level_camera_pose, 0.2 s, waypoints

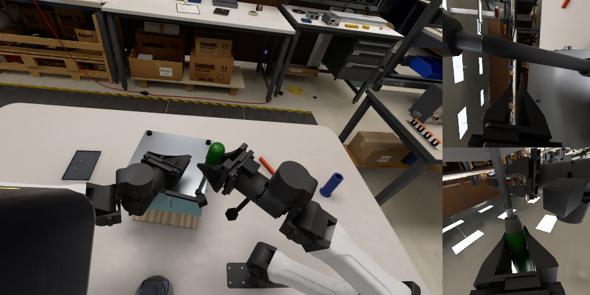R 11 394 335, -80 -10 59, -59 2 -81, 29. L -37 473 408, 31 9 95, -17 98 -4, 14. Camera 1497, 9 71 70, 99 -12 0
R503599334420490559441502419029 L491618352531509595483598496014

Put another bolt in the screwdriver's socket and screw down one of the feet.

R503599334420490559440500420019
